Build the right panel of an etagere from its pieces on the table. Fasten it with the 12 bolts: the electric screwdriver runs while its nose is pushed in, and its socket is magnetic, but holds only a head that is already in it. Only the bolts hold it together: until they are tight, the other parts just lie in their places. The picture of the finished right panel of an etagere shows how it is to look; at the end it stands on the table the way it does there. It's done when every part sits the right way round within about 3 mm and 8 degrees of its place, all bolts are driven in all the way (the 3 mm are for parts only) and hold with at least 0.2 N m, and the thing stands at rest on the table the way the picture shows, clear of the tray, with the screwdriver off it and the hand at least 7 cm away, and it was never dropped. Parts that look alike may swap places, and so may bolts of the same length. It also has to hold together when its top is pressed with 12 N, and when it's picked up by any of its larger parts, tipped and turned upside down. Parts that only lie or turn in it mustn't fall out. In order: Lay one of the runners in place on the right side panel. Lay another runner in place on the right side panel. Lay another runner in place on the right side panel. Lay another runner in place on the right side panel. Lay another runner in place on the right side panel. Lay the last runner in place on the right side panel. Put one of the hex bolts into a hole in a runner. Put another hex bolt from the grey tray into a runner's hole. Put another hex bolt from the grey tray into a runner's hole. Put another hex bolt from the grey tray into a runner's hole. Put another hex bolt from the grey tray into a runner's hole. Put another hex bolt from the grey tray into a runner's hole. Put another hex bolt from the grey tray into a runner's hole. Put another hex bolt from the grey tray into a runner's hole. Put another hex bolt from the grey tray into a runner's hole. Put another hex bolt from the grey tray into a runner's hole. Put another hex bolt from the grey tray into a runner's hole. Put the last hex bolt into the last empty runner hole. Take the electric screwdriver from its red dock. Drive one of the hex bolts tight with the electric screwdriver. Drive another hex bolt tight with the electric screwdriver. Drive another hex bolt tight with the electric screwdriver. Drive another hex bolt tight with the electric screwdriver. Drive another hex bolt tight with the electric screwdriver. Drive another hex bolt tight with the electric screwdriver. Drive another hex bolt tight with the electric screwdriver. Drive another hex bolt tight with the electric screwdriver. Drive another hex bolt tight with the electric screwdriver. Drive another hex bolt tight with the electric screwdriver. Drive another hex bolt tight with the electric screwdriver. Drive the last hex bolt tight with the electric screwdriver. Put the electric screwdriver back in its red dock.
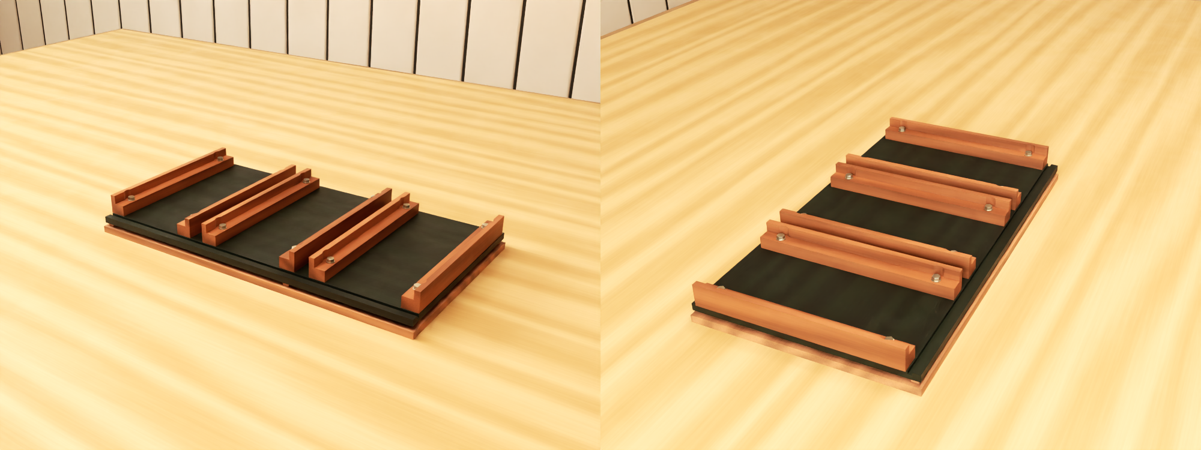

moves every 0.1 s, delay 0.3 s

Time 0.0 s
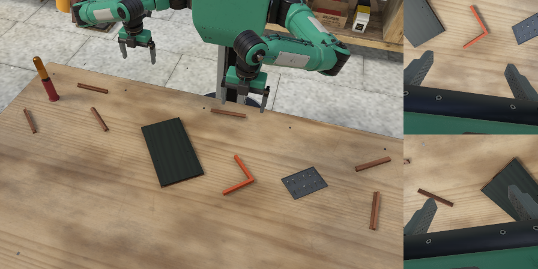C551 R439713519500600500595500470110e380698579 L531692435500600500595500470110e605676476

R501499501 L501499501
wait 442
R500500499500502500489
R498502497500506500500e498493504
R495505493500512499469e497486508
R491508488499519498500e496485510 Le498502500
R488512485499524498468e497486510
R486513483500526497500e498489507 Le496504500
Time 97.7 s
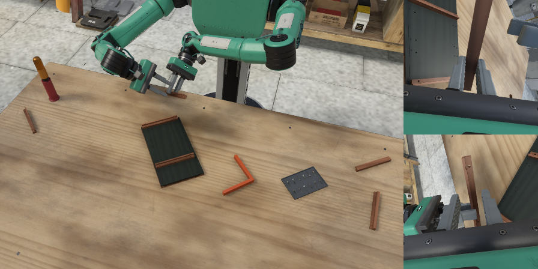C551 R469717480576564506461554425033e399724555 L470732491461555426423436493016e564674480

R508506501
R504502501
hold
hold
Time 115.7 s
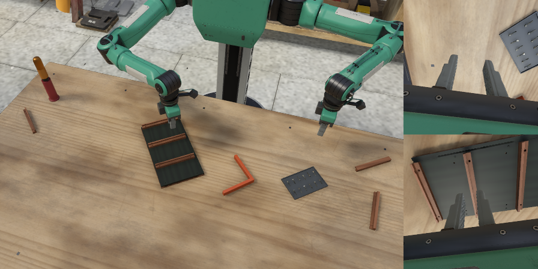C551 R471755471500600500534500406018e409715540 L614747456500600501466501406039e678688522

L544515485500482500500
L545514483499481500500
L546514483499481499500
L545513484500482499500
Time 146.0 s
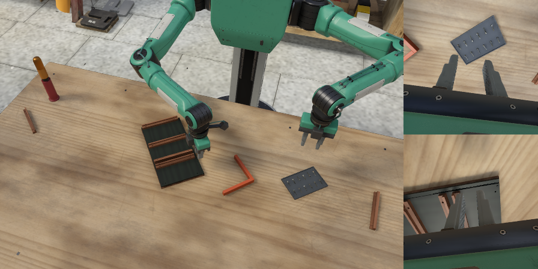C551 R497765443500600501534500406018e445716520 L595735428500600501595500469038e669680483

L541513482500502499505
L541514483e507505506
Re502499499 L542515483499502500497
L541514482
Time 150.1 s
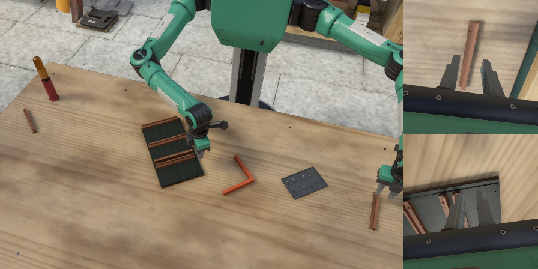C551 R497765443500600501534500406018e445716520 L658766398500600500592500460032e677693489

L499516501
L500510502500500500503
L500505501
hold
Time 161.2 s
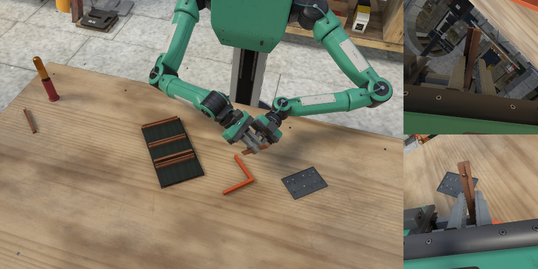C551 R549734426572555458442514419013e461737521 L543745432442514420573554458017e667729491

L503497507
L507496512
L511496518501500499500
R498499501499499501500 L513497521504500497500
R492500501499498504500 L511500519509500493500
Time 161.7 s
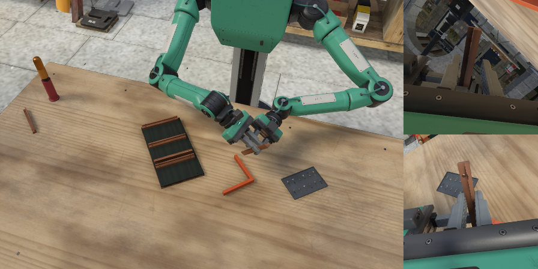C551 R549734426572555458442514419013e461737521 L544745432442514420573554458031e667729491

R484503502498496509500 L507503513515499489500e502475490
R473507502497492515500 L501505508520500486500
R464510501497489520500 L498506505523500483500
R460512501498487523500 L498507504524500482500
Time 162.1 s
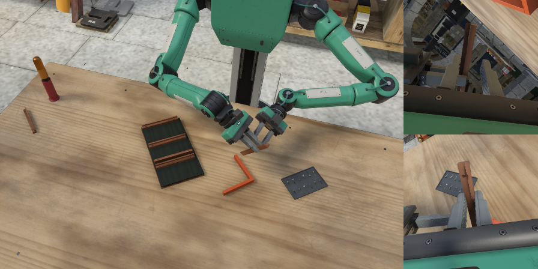C551 R548734426571556458443512419013e460736521 L549744440443523421575553461031e673725493

R458514502498486524500 L498507504525500482500e477471476
R458516502499484524500 L498507505526500483500
R460517502500483522500 L497507505525500483500
R459518502501483522500 L498508505525500483500
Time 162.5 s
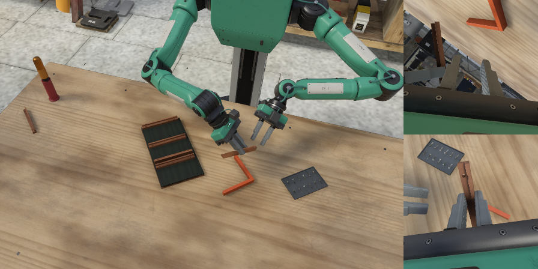C551 R536738426562570464453496412013e454728520 L550746442452554431586546476031e668713485

R457520502502482522500 L498508505525500482500
R457522501504482521500 L498507505525500483500
R456524500505481520500 L499506505523500484500
R458525500505481519500 L499505504519500486500e468494488
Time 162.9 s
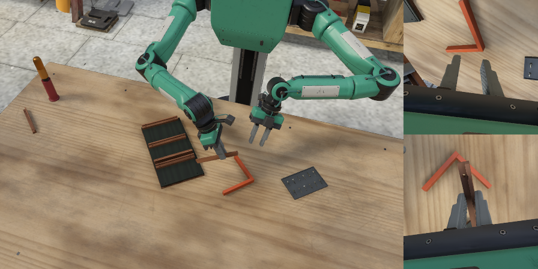C551 R517747426539589477483482403013e450718518 L549751444473588461596526491031e656704477

R460525501506481518500 L499504504515500489500
R467522502506484515500
R476515502505488511500 L500500502502500498500
R488506502
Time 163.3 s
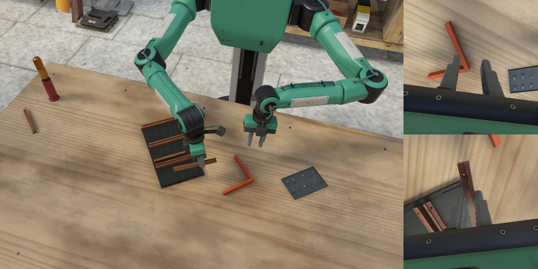C551 R498757426515599491516489402013e451712515 L549754445495600493600504496031e642701470

hold
hold
R500500501500500500500
hold
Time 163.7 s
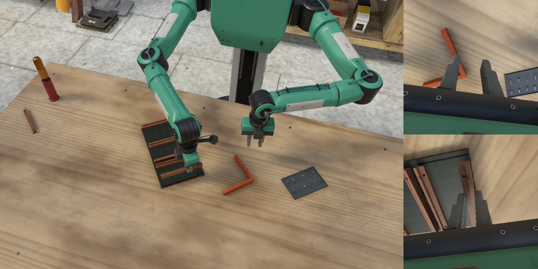C551 R487765426500600500534500406013e453710514 L549754446501600501600499496031e638701469

hold
hold
hold
hold
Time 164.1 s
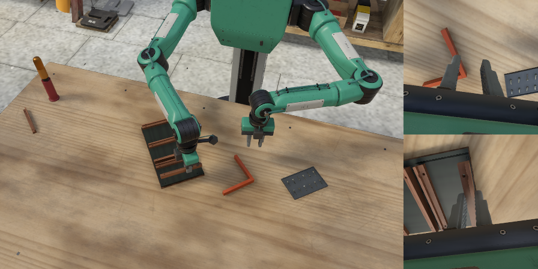C551 R487765426499600500534500406013e453711514 L548754446501600500600499496031e638701469

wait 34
R500503502
R500510502
R499518502
R499524501
R499522501
R499515502
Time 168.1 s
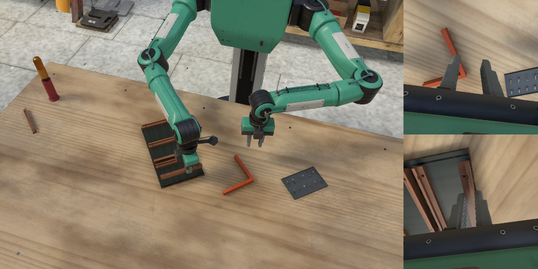C551 R487767426499600500534500406013e454712514 L549754446501600500600499496031e638701469

R499508501
R499505501
R500503501
hold
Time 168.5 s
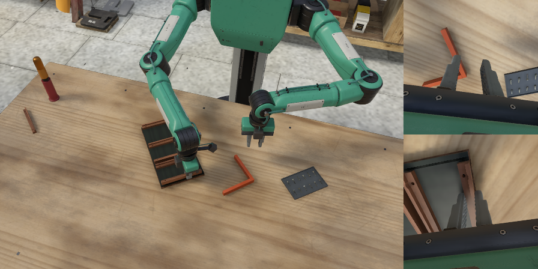C551 R487776426499600500534500406013e455716514 L548754446501600500600499496031e638701469

hold
hold
hold
hold
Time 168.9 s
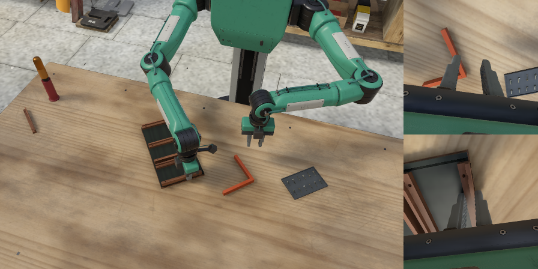C551 R487777426499600500534500406013e455716514 L549754446501600500600499496031e638701469

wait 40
R499501502500500500514
R499501502500500500505
hold
hold
R500498501
R501495501
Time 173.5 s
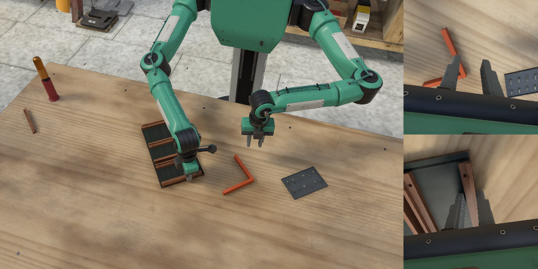C551 R486778426499600500534500406018e455716514 L548754446501600500600499496031e638701469

R501487501
R500478501
R500473501
R500473501
R500479502e503495498
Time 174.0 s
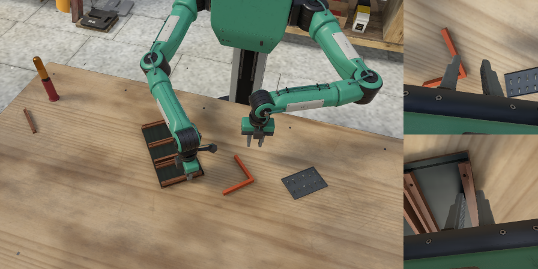C551 R487776426499600500534500406018e455715514 L548754446501600500600499496031e638701469

hold
R500498502 L500499501
hold
hold
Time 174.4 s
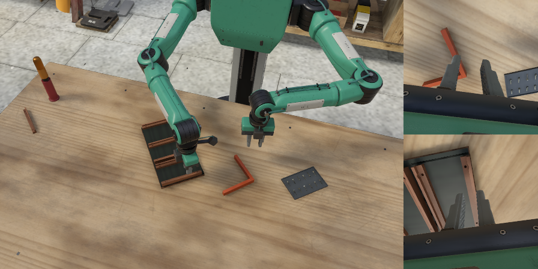C551 R487765426499600500534500406018e454711514 L549754446501600500600499496031e638700469

hold
hold
B500499502
B499496509
B497491521
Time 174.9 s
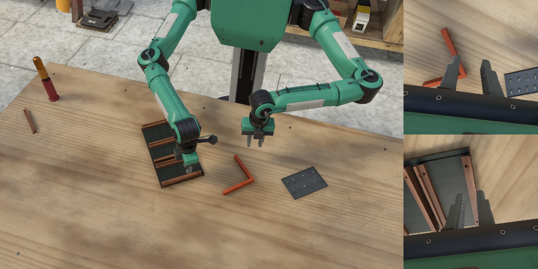C551 R487765426499600500534500406018e454711514 L549754446501600500600499496031e638700469

B495486533
B494481544
B493476555
B492473563
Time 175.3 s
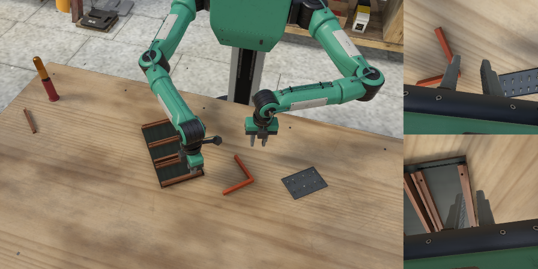C551 R491765425499600500537500407018e455711512 L552755446501600500600499499031e641700473

B491471568
B490468574
B490467576
B490466578
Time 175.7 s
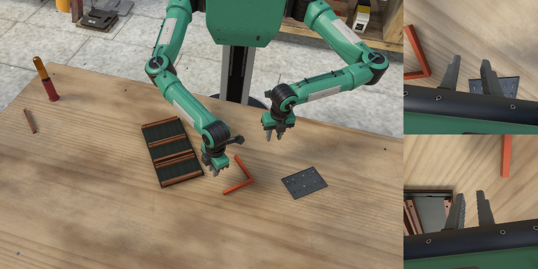C551 R514765422499600500553500415018e462711502 L570754454501600500599499517031e651700493

B491467576
B491468573
B492472566
B493475559
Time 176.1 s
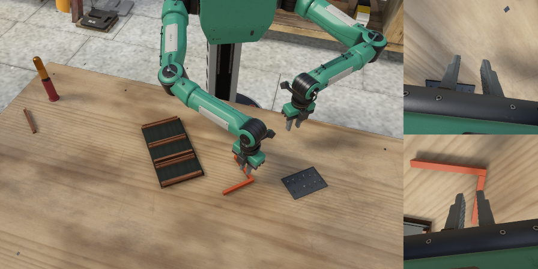C551 R543765425499600500571500430018e474711491 L591754469500600500592500539031e661700524

B493479549
B494484538
B496488528
B498494514
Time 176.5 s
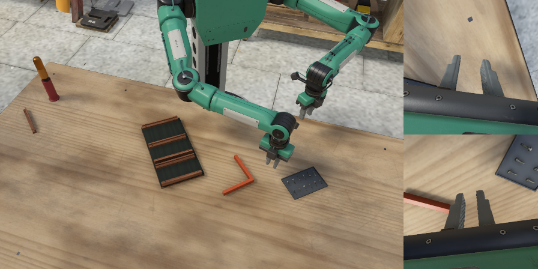C551 R567765431499600500583500445018e487711483 L605754484500600501583500556031e663700554

hold
hold
hold
hold
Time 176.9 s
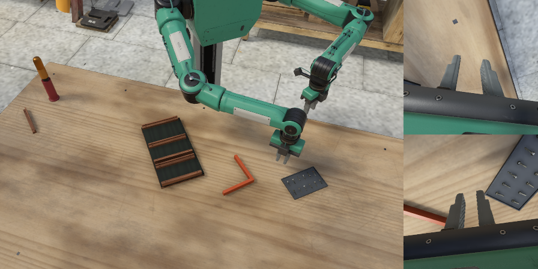C551 R574765435499600499587500451018e493711480 L609754490500600500579499562031e662700566

hold
hold
hold
hold
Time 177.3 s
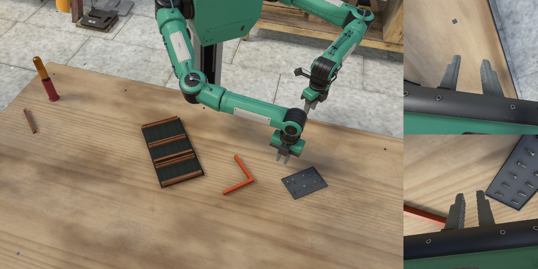C551 R575765435500600500587500451018e493711480 L609754490500600501579499562031e662700566

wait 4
R496499502500501500504
R489498503500502500500
R479498505500504500500
R465497508500507500500
R455496511500510500503
R451496512500511500500
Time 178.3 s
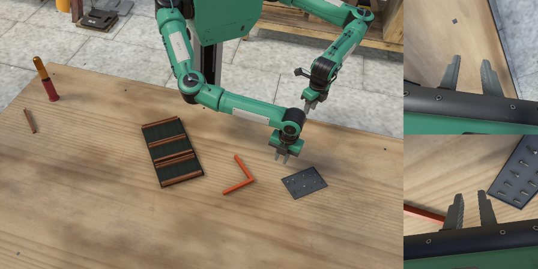C551 R574765435499600500586500450022e490712480 L609754490500600501579499562031e662700566

R450496512500512500503
R449496512501512500500
R449495512501511500503
R450495512501511500500
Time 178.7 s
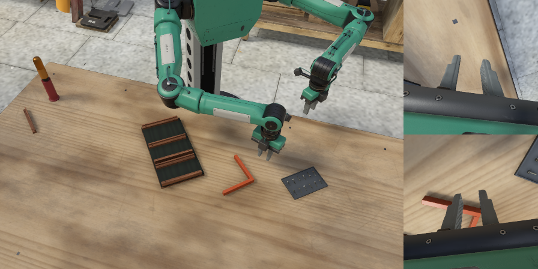C551 R558764439499600499580500440025e470714477 L609754490500600501579499562031e662700566

R451495511501512500503
R452494511500512500500
R450495512500512500503
R450495512501511500500
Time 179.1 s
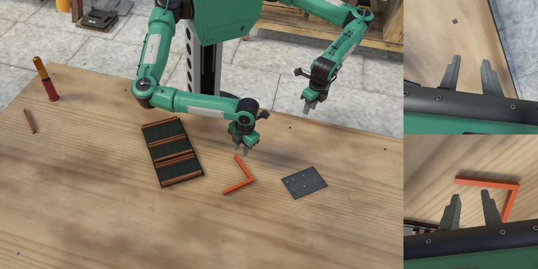C551 R537762444500600499569499427031e448716479 L609754490500600501579499562031e662700566

R449496512501511500500
R450497512500511501500
R450497511500512501503
R449497511501512500500
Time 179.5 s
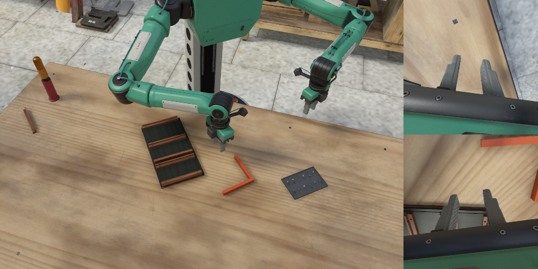C551 R513760449500600499553499415037e427715485 L609754490500600501579499562031e662700566

R449498511501511500500
R449498512500511500500
R449499512500512500500
R449499513500511500500
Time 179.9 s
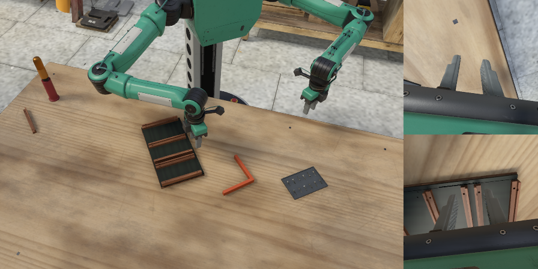C551 R491759454500600499538499407040e407711495 L609754490500600501579499562031e662700566

R448499513500511500500
R449499513500511500500
R451500513500511500500
R452500513501512500500
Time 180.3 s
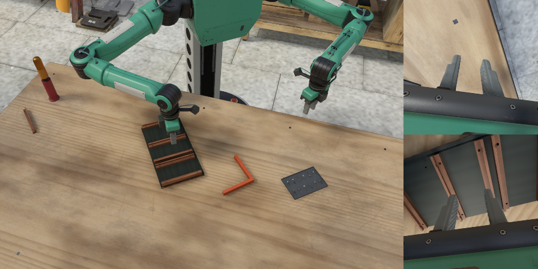C551 R469759459500600499521499402040e390704510 L609754490500600501579499562031e662700566

R451499513501512500500
R450499513500511501500
R451499513500511501500
R452498513500511500500
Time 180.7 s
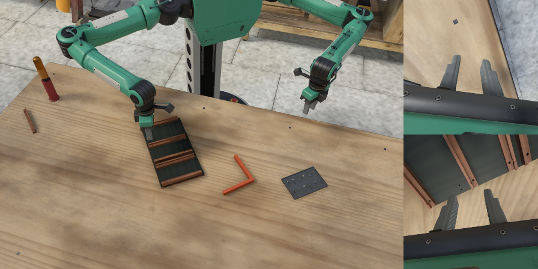C551 R447759464500600500504499400040e377694526 L609754490500600501579499562031e662700566

R451497512500511500500
R451497512500511500500
R450497512500512500500e495482529
R450498512500512500500
